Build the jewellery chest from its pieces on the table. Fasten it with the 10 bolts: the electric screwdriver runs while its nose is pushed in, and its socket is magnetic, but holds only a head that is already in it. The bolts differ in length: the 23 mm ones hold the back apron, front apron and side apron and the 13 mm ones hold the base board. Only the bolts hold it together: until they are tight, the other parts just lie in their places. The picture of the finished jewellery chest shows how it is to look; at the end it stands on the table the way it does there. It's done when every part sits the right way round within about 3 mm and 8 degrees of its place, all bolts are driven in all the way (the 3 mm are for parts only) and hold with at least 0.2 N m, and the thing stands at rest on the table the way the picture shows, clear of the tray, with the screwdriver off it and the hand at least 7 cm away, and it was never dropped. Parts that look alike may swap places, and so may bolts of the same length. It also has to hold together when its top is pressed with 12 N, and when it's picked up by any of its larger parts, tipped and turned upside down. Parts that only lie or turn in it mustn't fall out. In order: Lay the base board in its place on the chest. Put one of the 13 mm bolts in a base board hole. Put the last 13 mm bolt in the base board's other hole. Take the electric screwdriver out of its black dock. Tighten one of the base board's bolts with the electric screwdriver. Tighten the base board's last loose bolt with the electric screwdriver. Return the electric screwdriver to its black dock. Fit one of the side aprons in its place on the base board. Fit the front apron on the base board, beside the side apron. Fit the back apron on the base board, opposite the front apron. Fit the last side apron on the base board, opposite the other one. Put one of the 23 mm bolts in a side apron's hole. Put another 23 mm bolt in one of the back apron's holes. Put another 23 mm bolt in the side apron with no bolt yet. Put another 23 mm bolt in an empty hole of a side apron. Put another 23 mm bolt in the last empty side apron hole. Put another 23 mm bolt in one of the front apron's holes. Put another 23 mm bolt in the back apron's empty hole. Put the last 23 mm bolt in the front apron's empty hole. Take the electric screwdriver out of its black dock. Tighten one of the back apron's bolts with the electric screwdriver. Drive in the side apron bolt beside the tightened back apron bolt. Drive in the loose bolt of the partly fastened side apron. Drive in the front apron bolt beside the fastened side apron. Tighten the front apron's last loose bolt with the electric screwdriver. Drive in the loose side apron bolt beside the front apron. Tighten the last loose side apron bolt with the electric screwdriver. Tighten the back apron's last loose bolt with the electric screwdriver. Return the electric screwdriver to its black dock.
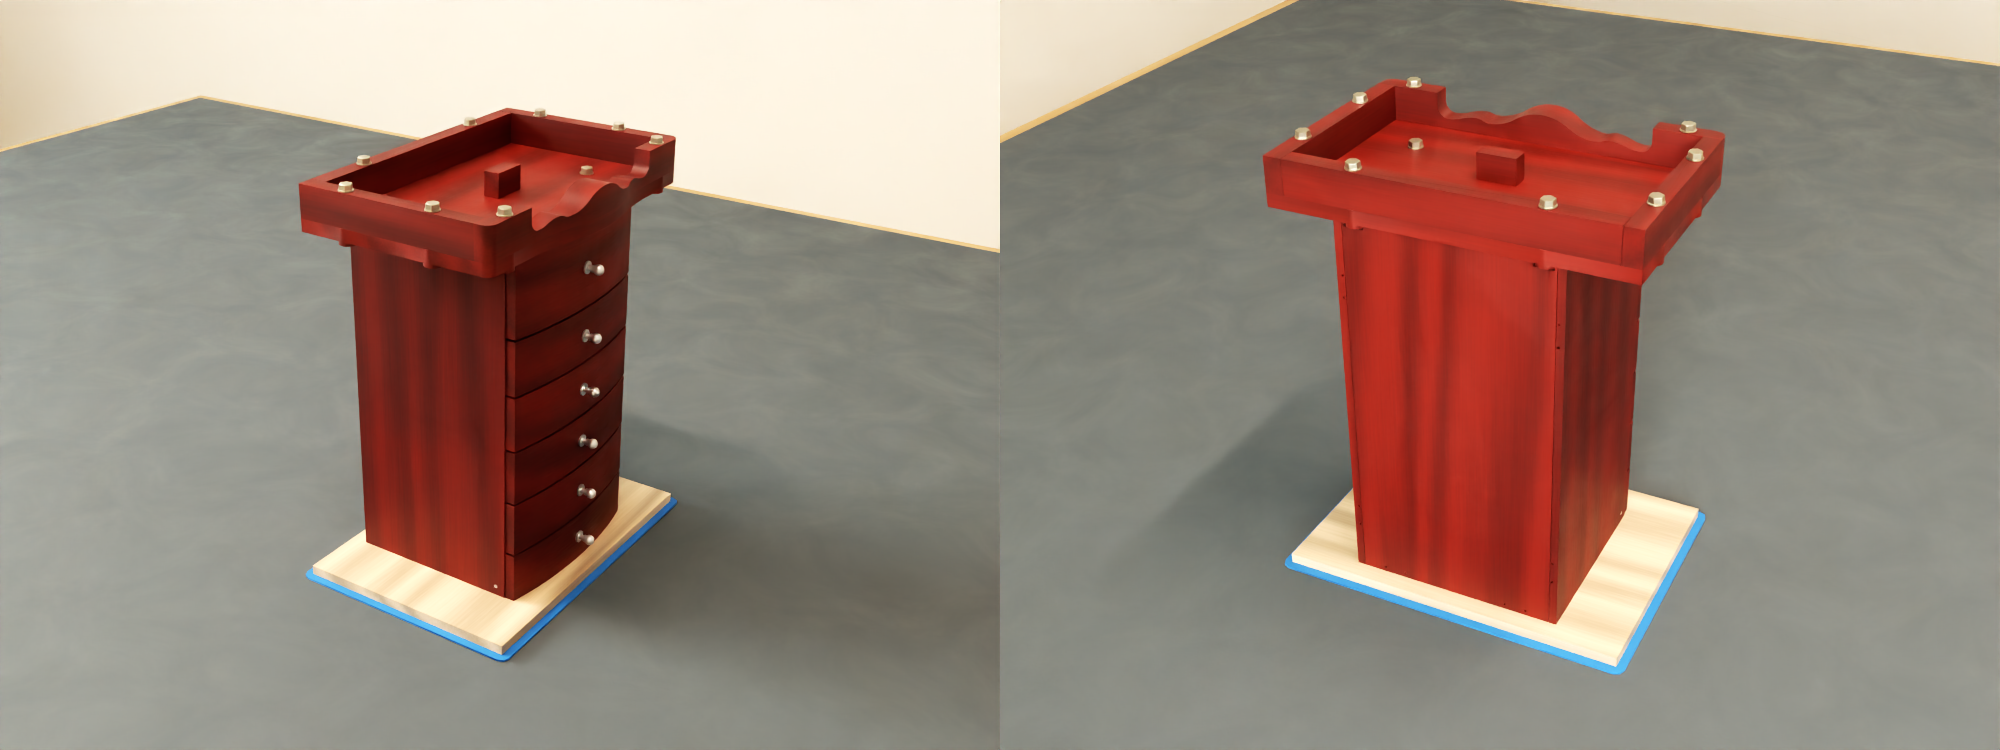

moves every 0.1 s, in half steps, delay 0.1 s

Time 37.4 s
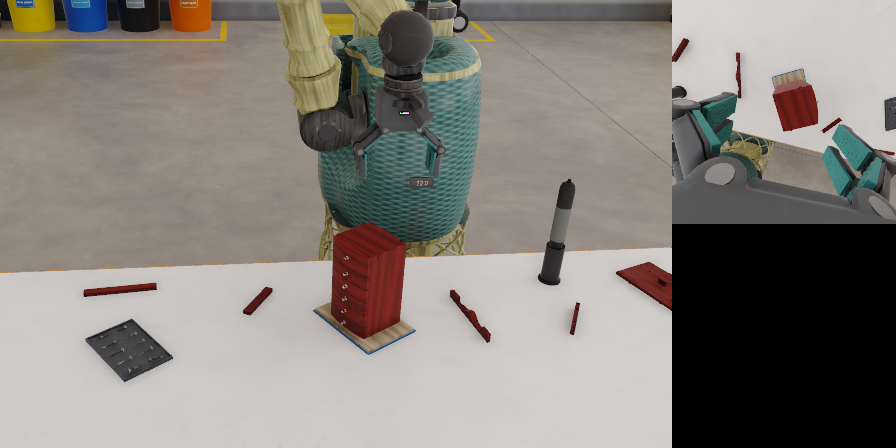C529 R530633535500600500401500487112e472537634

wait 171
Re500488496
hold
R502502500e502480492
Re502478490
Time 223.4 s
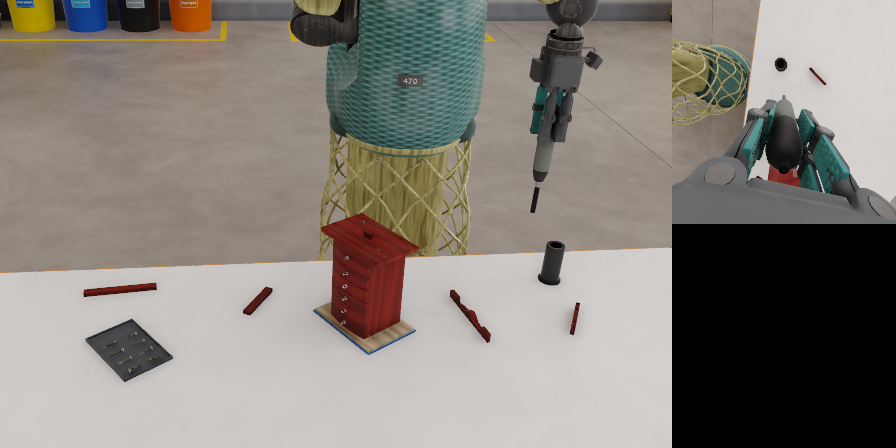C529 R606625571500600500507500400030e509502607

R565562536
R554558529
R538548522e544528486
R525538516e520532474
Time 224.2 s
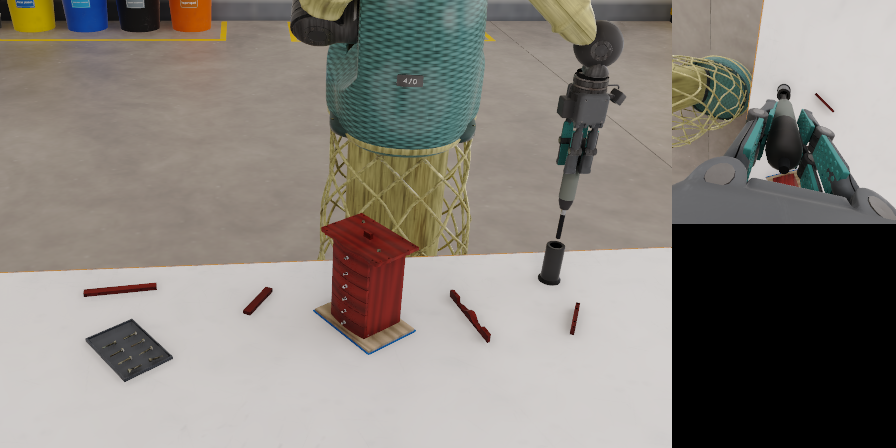C529 R622644580500600500507500400030e529513601

hold
hold
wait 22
R500500500
R498510500
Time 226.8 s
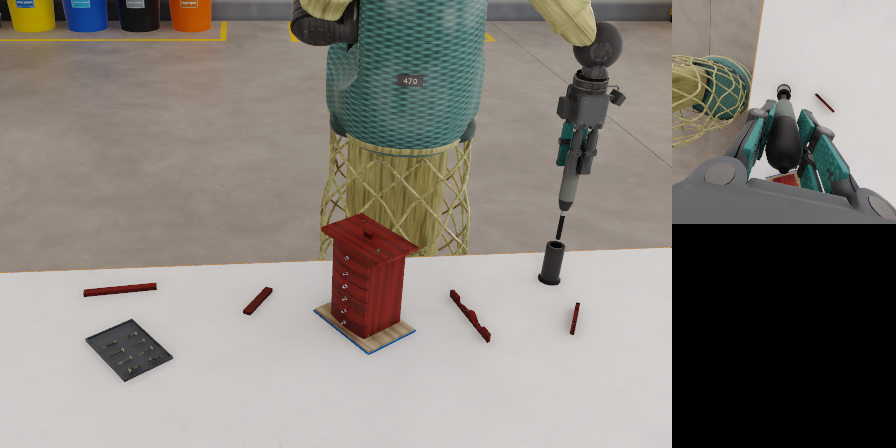C529 R622645580500600500507500400030e530513601

R498522500
R498534500e502526477
R500540502e498536466
R500544502
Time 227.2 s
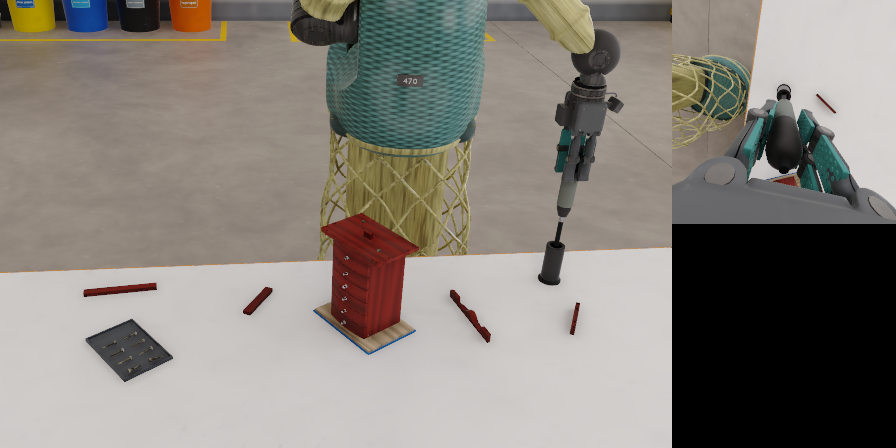C529 R622649580500600500507500400030e531516599

R500542500
R500542502e516524487
R500540502e508530478
R500532500
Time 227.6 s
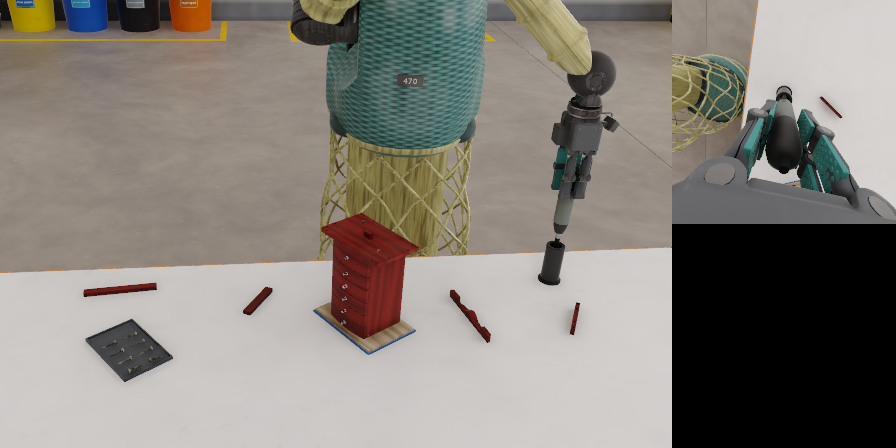C529 R622659580500600500507500400030e533522594

R498522500
R500516502
R500512502
R500506498
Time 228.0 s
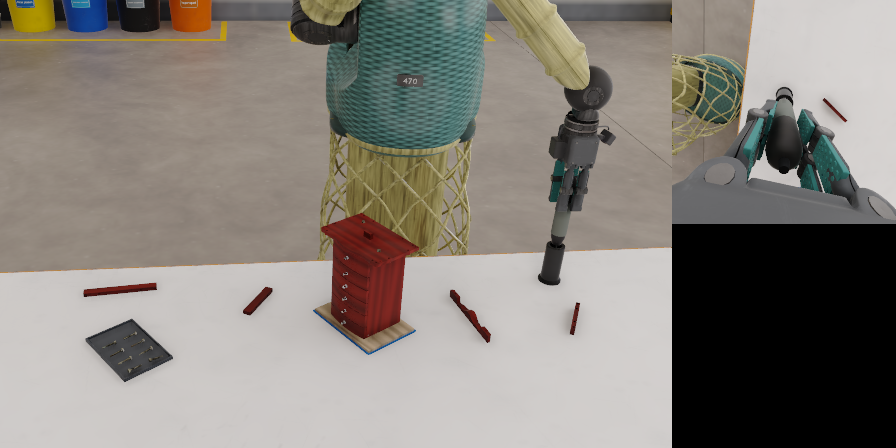C529 R622665580500600500507500400030e535526592

R500502498
hold
hold
hold
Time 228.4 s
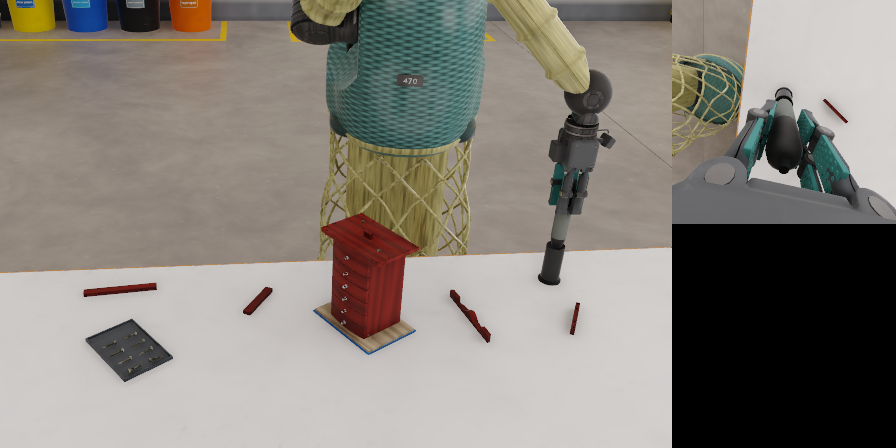C529 R622667580500600500507500400030e535527591

hold
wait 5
R498494502
R498480502
R500468500
